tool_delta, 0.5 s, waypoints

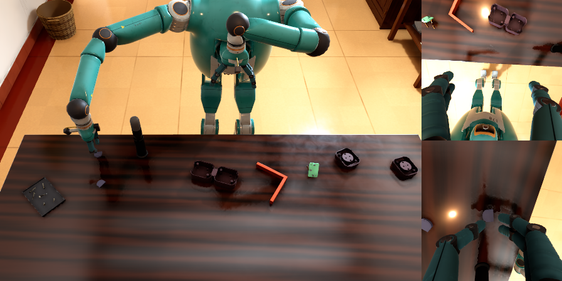R -459 1118 889, -2 100 9, -21 -10 97, 22, tips 0 -20 145, 12 19 146, -12 19 146. L 87 850 969, 0 100 0, -100 0 -1, 126, tips 0 75 145, 12 -74 147, -12 -74 147. Base. Camera 1935, 1 77 64, 100 -1 0

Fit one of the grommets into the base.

R499500512500500500503t500498501i500502500m500502500 L500500500 B500500500
